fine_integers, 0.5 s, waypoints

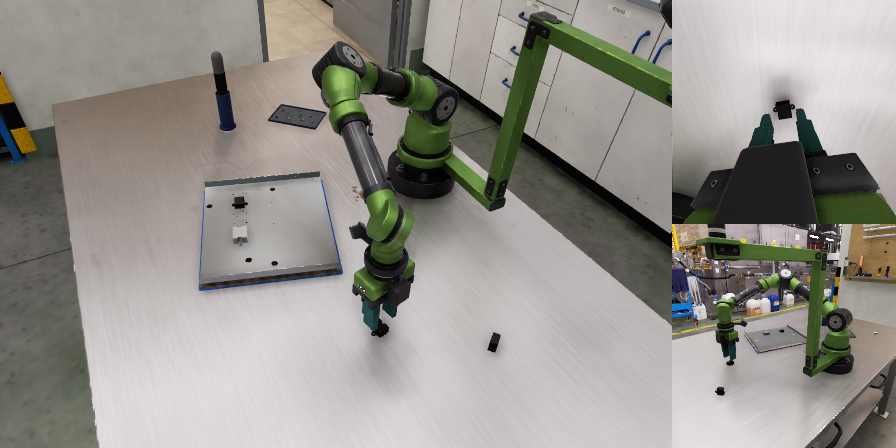R 323 353 44, 0 0 -100, 98 22 0, 35. Camera 634 802 752, -33 -66 -67, -90 44 0
32306,35267,4445,-19639,-24516,60,3454

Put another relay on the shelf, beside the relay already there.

32275,35292,1709,-19640,-24516,58,3454
